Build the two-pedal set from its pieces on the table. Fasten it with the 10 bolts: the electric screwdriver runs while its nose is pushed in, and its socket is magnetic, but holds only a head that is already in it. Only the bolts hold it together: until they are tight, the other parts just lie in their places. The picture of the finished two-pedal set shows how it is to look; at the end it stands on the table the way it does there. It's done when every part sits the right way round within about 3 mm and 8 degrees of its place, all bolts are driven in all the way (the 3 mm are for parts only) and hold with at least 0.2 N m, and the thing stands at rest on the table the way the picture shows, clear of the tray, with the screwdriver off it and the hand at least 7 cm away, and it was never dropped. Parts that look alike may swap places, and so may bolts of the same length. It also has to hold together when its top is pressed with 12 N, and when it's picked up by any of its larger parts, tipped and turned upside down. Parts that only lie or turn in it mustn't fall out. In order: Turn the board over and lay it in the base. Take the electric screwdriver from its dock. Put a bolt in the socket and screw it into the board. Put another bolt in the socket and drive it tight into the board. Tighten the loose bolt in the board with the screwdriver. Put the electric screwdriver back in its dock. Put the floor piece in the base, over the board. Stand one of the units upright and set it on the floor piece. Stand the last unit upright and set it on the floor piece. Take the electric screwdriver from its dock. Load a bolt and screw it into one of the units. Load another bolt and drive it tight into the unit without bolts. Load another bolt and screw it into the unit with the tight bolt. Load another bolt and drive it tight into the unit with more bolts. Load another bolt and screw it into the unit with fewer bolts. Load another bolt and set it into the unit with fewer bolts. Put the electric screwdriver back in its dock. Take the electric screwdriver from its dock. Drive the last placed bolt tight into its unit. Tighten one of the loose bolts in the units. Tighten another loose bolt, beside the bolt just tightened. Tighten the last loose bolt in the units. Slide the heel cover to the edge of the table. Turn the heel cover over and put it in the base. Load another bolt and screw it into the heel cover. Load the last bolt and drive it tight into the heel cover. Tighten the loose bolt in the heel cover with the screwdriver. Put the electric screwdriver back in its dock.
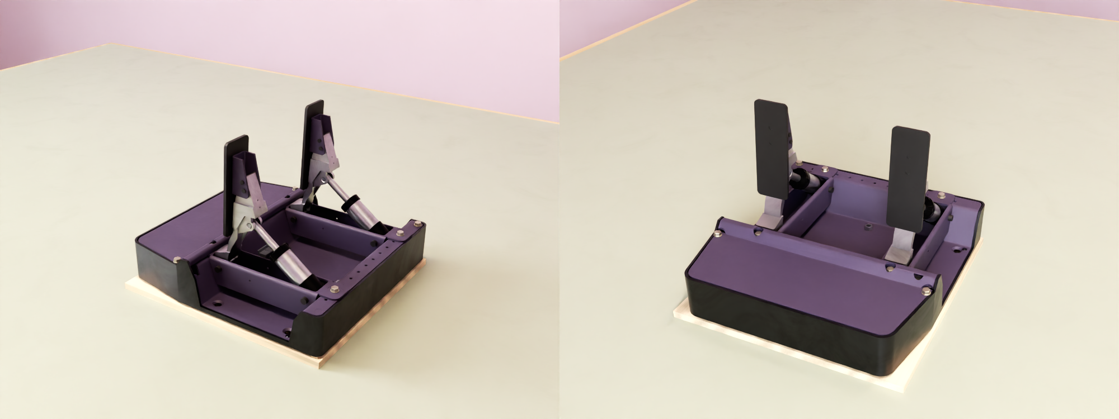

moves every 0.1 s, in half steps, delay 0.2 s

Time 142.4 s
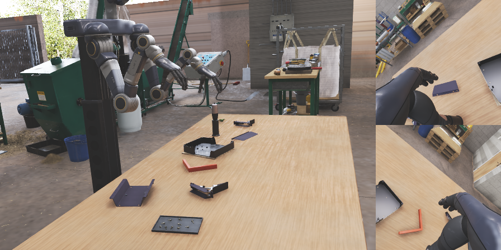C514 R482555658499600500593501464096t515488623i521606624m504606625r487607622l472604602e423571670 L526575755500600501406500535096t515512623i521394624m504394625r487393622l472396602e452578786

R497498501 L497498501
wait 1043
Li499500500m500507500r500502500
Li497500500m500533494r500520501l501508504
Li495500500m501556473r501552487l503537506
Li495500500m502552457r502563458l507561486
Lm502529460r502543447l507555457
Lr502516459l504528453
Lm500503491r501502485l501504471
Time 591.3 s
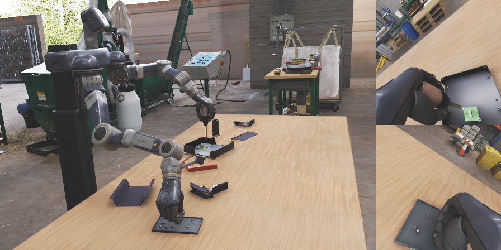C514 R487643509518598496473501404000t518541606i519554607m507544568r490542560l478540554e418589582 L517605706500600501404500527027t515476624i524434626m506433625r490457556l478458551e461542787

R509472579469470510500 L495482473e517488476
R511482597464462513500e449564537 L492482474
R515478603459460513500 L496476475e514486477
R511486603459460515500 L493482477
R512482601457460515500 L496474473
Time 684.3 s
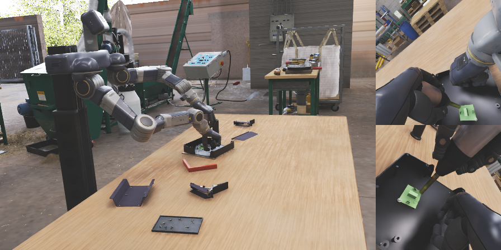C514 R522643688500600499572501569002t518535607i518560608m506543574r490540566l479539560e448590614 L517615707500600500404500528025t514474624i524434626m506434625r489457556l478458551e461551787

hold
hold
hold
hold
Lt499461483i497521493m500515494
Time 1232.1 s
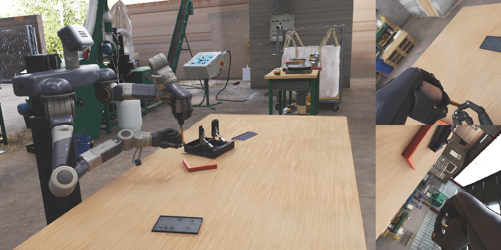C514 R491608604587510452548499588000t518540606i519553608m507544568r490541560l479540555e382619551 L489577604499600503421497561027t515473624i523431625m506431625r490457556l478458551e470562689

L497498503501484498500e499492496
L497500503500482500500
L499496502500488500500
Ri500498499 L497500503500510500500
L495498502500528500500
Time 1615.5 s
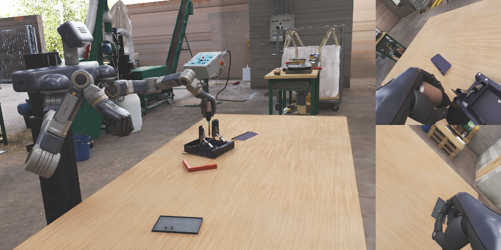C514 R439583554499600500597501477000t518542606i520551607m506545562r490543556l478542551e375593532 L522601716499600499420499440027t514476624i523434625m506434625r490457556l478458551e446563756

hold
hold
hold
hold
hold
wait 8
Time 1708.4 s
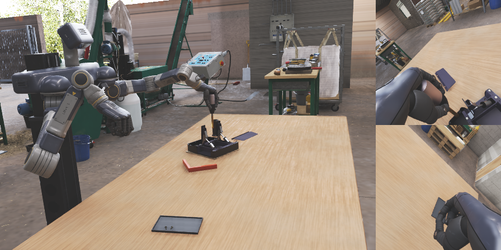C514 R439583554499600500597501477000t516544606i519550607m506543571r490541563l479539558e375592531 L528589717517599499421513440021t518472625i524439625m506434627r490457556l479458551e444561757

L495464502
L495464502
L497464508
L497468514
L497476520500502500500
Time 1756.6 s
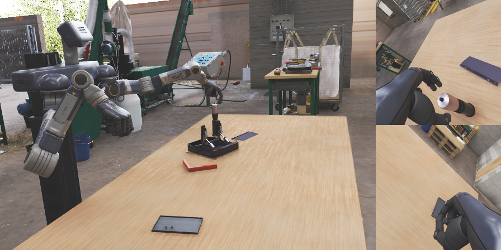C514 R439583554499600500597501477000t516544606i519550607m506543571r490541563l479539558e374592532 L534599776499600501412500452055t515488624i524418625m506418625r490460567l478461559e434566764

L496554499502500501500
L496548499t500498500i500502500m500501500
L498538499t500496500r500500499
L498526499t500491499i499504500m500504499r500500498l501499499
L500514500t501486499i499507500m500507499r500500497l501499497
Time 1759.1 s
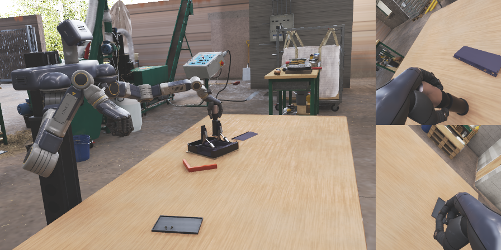C514 R439583554499600500597501477000t516544606i519550607m506543571r490541563l479539558e373592532 L534617776499600502412500452032t515476624i523430625m506429625r490460565l479461559e433574762

Lt501482495i499509498m500507498r500500497l501499497
Lm500506499r500500497
Lt501482495l500500498
L498496499r500500497l500500498
Ll500500498
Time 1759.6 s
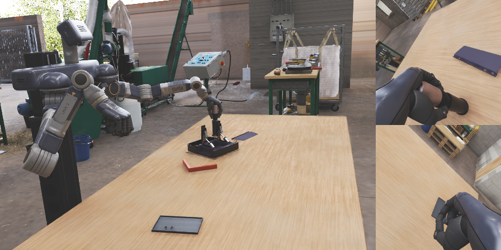C514 R439583554499600500597501477000t516544606i519550607m506543571r490541563l479539558e373592532 L534617776499600502412500452028t515475624i523432625m506432624r490460560l479460554e433574762

Lr500499497l500499498
hold
Ll500499499
Lr499499499l500499499
hold
Lr499499499
Lr500498499
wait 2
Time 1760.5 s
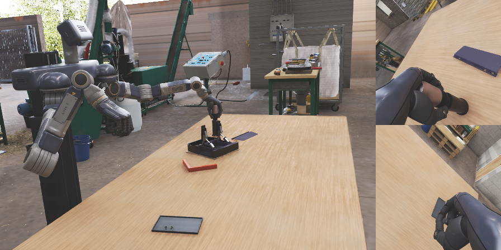C514 R439583554499600500597501477000t516544606i519550607m506543571r490541563l479539558e373592532 L534617776499600502412500452028t515475624i523432625m506432624r490457556l478458551e433574763

L500490500
L500474500
L500452500
L496434499
L494424498
L494420498t502482495e508458503
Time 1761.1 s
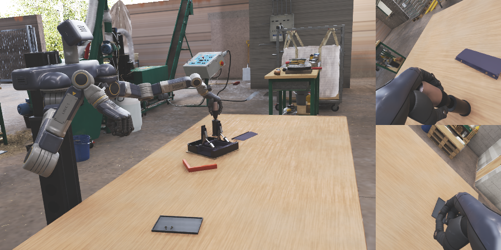C514 R439583554499600500597501477000t516544606i519550607m506543571r490541563l479539558e373592532 L534609776499600502412500452028t515475624i523432625m506432624r490457556l478458551e434571763

L496422494
L497424490
L491436471
L482454441500498500500e499480504
Re503500499 L474468421500496500500
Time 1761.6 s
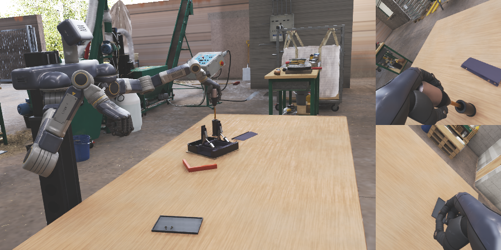C514 R439583554499600500597501477000t516544606i519550607m506543571r490541563l479539558e373592533 L533589773499600502412500452028t515474624i523432625m506432624r490457556l478458551e435561764

L471472414500496500500
L468470409498496499500
L466478403497494501500
L467472400
L467470400500496500500
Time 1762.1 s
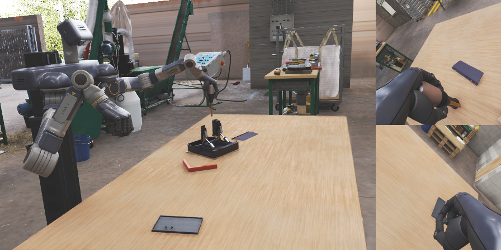C514 R439583554499600500597501477000t516544606i519550607m506543571r490541563l479539558e373592532 L527583752499600501414500449028t515474624i523432625m506432624r490457556l478458551e434558764

L468470404500496500500e528478480
L468472404500496500500
L466472403499496502500
L464472403497494501500e540472465
L464472401e533448465
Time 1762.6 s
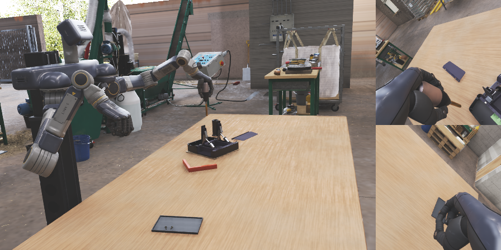C514 R439583554499600500597501477000t516544606i519550607m506543571r490541563l479539558e373592533 L519576726500600501416501445028t515474624i523432625m506432624r490457556l478458551e440555760

L468472404500496500500e535446459
L471472407500496500500
L471476412499496502500
L472478421499496502500
L477482437
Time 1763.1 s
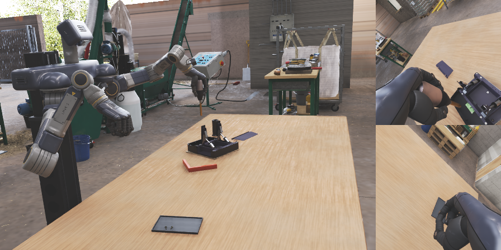C514 R439583554499600500597501477000t516544606i519550607m506543571r490541563l479539558e373592532 L510569697500600501419500441028t515474624i523432625m506432624r490457556l478458551e453544747

L485488459498498499500t503482495
L491492484
L496496499
Lt502482495
hold
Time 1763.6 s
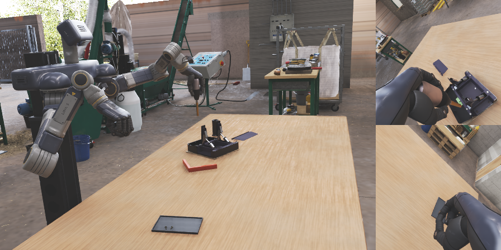C514 R439583554499600500597501477000t516544606i519550607m506543571r490541563l479539558e373592532 L507567687500600500420500440028t516474624i523431625m506432624r490457556l478458551e458542740

hold
hold
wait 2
Lt501482495 B500506498
B501517493
L498498506 B503531488
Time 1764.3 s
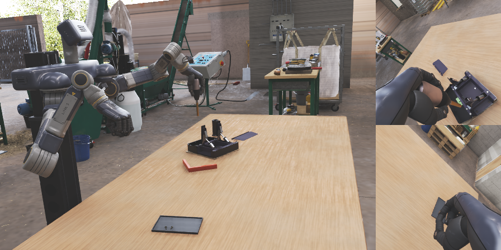C514 R439583554499600501597501477000t516544606i519550607m506543571r490541563l479539558e373592532 L507567687500600500420500440028t516474624i523431625m506432624r490457556l478458551e458542740

B504543484
Lm500506498 B505553481
B505558478
B506560477
B506557478
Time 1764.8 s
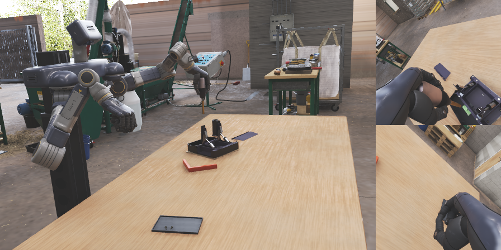C514 R440583570499600500596501471000t516544606i519550607m506543571r490541563l479539558e374592549 L516567700500600500417500444028t515474624i523431625m506432624r490457556l478458551e467542753

B505551480
B503542484
B502530488
B502516494
hold
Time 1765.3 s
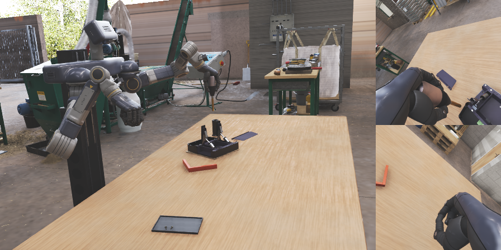C514 R444583593499600500593501464000t516544606i519550607m506543571r490541563l479539558e375592579 L529568716499600500413499451028t515474624i523431625m506432624r490457556l478458551e487542774

hold
Lt502482495
hold
L499498508500500500500
hold
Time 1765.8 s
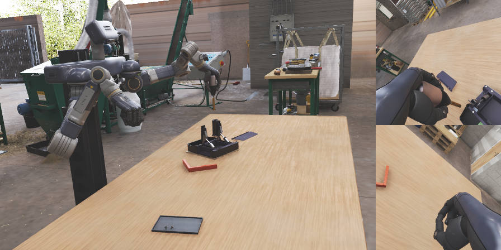C514 R443583592499600501593501464000t516544606i519550607m506543571r490541563l479539558e376592580 L529567715500600500413500451028t515474624i523431625m506432624r490457556l478458551e487542774

hold
hold
hold
hold
hold
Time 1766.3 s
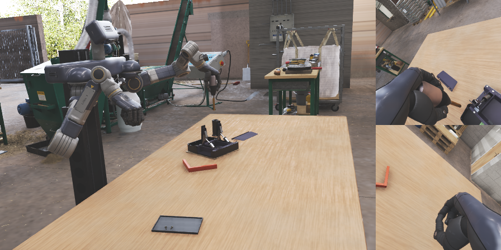C514 R443583592499600501593501464000t516544606i519550607m506543571r490541563l479539558e376592580 L529567716500600500413500451028t515474624i523431625m506432624r490457556l478458551e487542774

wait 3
L497504501
L497524501e495498507
L496550501e490494516
L494578498e492500516
L494590498e493498514
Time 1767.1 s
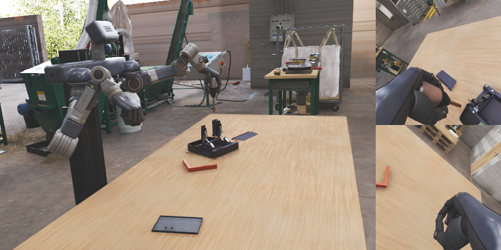C514 R443583592499600501593501464000t516544606i519550607m506543571r490541563l479539558e376593580 L529573716500600501413500451028t515474624i523431625m506432624r490457556l478458551e486542776

L496580501e497500509
L496564501
L496556499
L498552499e504526501
L500536500
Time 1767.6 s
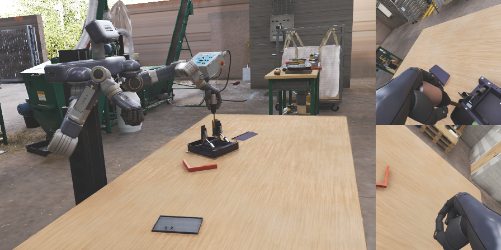C514 R443583592499600501593501464000t516544606i519550607m506543571r490541563l479539558e375592580 L528593715500600500413500451027t515474624i523431625m506432624r490457556l478458551e486543778

L497522501
L497508501
hold
hold
hold
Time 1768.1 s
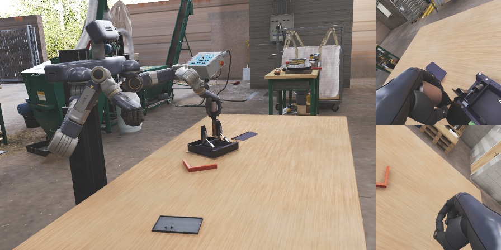C514 R443583592499600501593501464000t516544606i519550607m506543571r490541563l479539558e375592580 L528601715500600500413500452027t515474624i523431625m506432624r490457556l478458551e486548779

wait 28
Lm499507497
hold
hold
Lm500506498
hold
hold
hold
hold
hold
hold
hold
hold
hold
hold
hold
Lt501482495
hold
hold
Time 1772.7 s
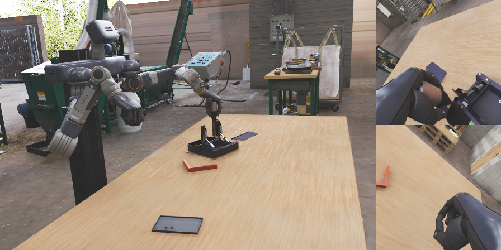C514 R443583592499600501593501464000t516544606i519550607m506543571r490541563l479539558e375592580 L528601715500600500413500452027t515474624i523431625m505432624r490457556l478458551e486548779

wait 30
Lm501506498
hold
hold
hold
hold
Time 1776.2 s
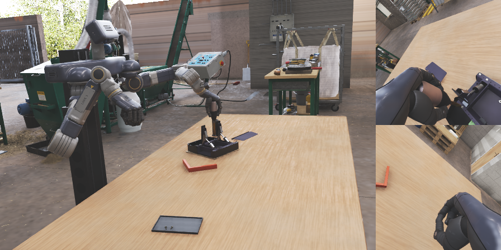C514 R443583592499600501593501464000t516544606i519550607m506543571r490541563l479539558e375592580 L528601715500600500413500452027t515474624i523432625m506432624r490457556l478458551e486548779

hold
hold
hold
hold
hold
hold
Lt502482495
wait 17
Lt503482495
hold
hold
Lt502482495
hold
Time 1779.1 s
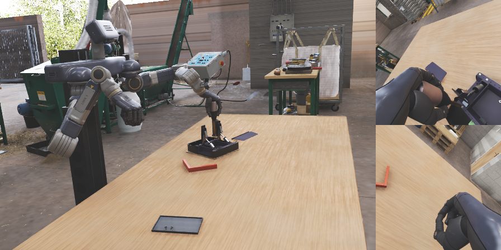C514 R443583592499600501593501464000t516544606i519550607m506543571r490541563l479539558e375592580 L528601715500600500413500452027t516474624i523431625m506432624r490457556l478458551e486548779

hold
Lt501482495
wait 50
Lm499507497
hold
hold
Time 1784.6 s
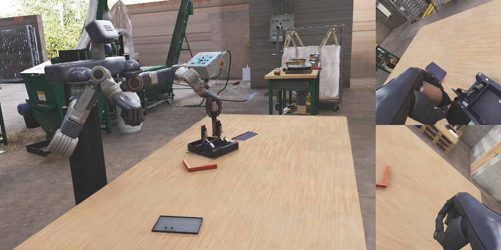C514 R443583592499600501593501464000t516544606i519550607m506543571r490541563l479539558e375592580 L528601715500600500413500452027t515474624i523431625m506432624r490457556l478458551e486548779

Lm500506498
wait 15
Lt501482495
hold
hold
hold
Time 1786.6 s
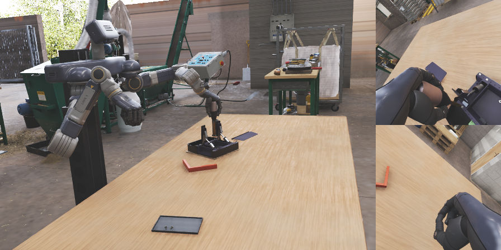C514 R443583592499600501593501464000t516544606i519550607m506543571r490541563l479539558e375592580 L528601715500600500413500452027t515474624i523432625m506432624r490457556l478458551e486548779

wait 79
Li499509498
hold
hold
hold
hold
hold
hold
hold
hold
hold
hold
hold
hold
hold
hold
hold
hold
hold
hold
hold
hold
hold
hold
hold
hold
hold
hold
hold
hold
hold
hold
Lm501506498
hold
hold
hold
hold
hold
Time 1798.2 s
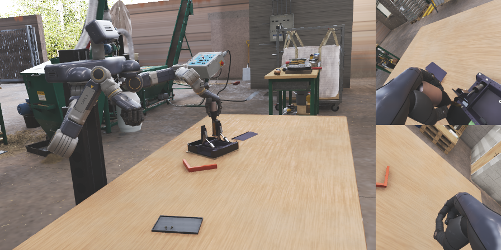C514 R443583592499600501593501464000t516544606i519550607m506543571r490541563l479539558e375592580 L528601715500600500413500452027t515474624i523432625m507432624r490457556l478458551e486548779

hold
hold
hold
hold
hold
hold
hold
hold
hold
hold
hold
hold
hold
hold
hold
hold
hold
hold
Lt502482496
Lm499506498
hold
hold
Lt502483495
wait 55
Lm501506498
hold
hold
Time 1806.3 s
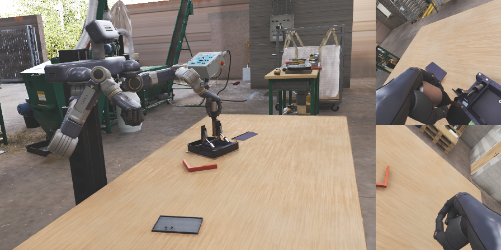C514 R443583592499600501593501464000t516544606i519550607m506543571r490541563l479539558e375592580 L528601715500600500413500452027t515474624i523431625m506432624r490457556l478458551e486548779

hold
hold
hold
Lt502482495
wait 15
Lm499506498
hold
hold
hold
hold
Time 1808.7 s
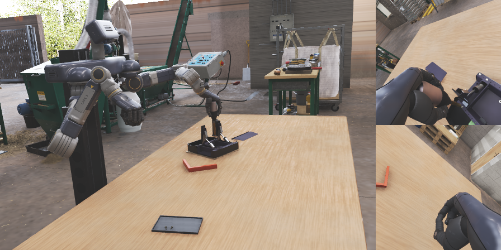C514 R443583592499600501593501464000t516544606i519550607m506543571r490541563l479539558e375592580 L528601715500600500413500452027t515474624i523431625m506431625r490457556l478458551e486548779

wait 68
Lm501506498
hold
hold
hold
hold
hold
hold
hold
hold
hold
hold
hold
hold
hold
hold
hold
Lt502482494
hold
Lm499506498
hold
hold
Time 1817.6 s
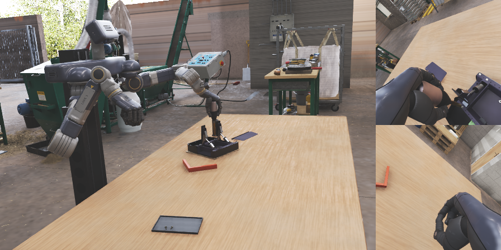C514 R443583592499600501593501464000t516544606i519550607m506543571r490541563l479539558e375592580 L528601715500600500413500452027t515474624i524431625m507431625r490457556l478458551e486548779

hold
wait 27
L497500501
L495506502t502482495
L495510502
L497510501
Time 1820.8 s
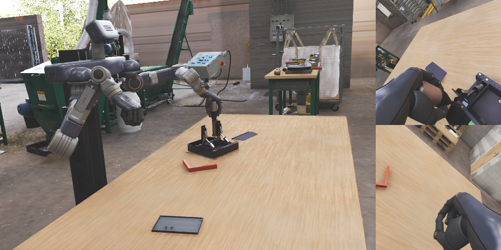C514 R443583592499600501593501464000t516544606i519550607m506543571r490541563l479539558e375592580 L528601715500600500413500452027t515474624i523431625m506431625r490457556l478458551e486549779

L497510501
L498508499
L498504499
L499500502
L499498502
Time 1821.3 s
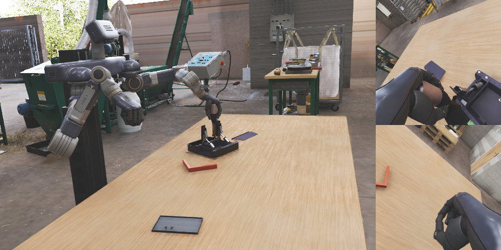C514 R443583592499600501593501464000t516544606i519550607m506543571r490541563l479539558e375592580 L528604715500600500413500451027t515474624i523431625m506431625r490457556l478458551e486550779

hold
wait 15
Li498510497
hold
hold
hold
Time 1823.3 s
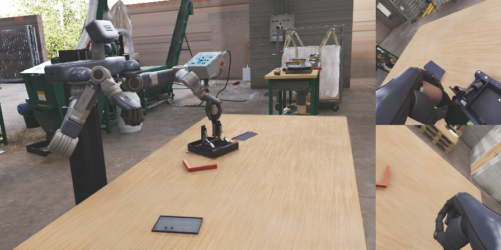C514 R443583592499600501593501464000t516544606i519550607m506543571r490541563l479539558e375592580 L528605715500600500413500452027t515474624i523431625m506431625r490457556l478458551e486551779

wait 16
Lt501482495
hold
hold
Li499509498
hold
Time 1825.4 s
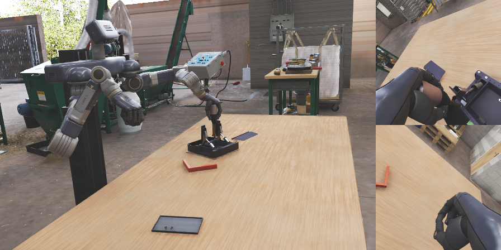C514 R443583592499600501593501464000t516544606i519550607m506543571r490541563l479539558e375592580 L528605715500600500413500452028t515474624i523431625m506431624r490457556l478458551e486551779

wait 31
L497498501
hold
L497500501
L497500501
L497500501
L497502503
hold
L497504501
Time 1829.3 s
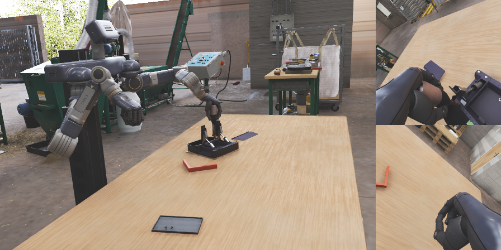C514 R443583592499600501593501464000t516544606i519550607m506543571r490541563l479539558e375592580 L528605715500600500413500452027t515474624i523431625m506431624r490457556l478458551e486551779

hold
hold
hold
hold
hold
